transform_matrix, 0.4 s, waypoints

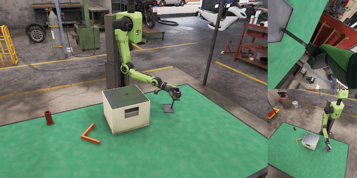R 646 -252 142, 77 -63 -14, 61 78 -14, 0, tips 35 64 102, 20 38 67, 6 37 67, -9 34 61. Base. Camera 995 -1343 846, -49 72 -49, 83 56 1
matrix: -0.195 0.613 0.766 0.646 -0.022 0.778 -0.628 -0.252 -0.981 -0.139 -0.138 0.142; gripper: 0.000; thumb: 0.035 0.064 0.102; index: 0.020 0.038 0.067; middle: 0.006 0.037 0.067; ring: -0.009 0.034 0.061
base: 0.000 0.000 0.000

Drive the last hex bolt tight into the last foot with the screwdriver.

matrix: -0.206 0.616 0.760 0.644 -0.019 0.774 -0.633 -0.259 -0.978 -0.145 -0.148 0.137; thumb: 0.034 0.065 0.102; index: 0.021 0.047 0.057; middle: 0.005 0.045 0.062; ring: -0.010 0.044 0.054
